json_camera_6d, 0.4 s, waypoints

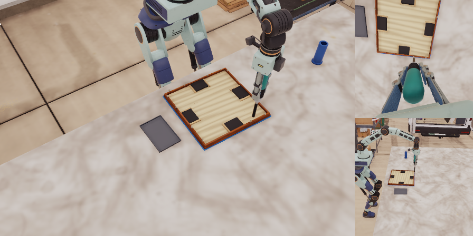R 283 -93 1232, 1 63 78, 61 -62 50, 35. Base. Camera 1099, -1 -63 -78
{"arm": {"position": [0.283, -0.093, 1.232], "rotation": [-0.793, -0.470, 0.388, 0.609, -0.620, 0.495], "gripper": 0.035}, "base": [0.000, 0.000, 0.000]}

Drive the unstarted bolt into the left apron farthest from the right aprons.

{"arm": {"position": [0.280, -0.086, 1.245], "rotation": [-0.718, -0.538, 0.441, 0.696, -0.563, 0.447], "gripper": 0.000}, "base": [0.000, 0.000, 0.000]}
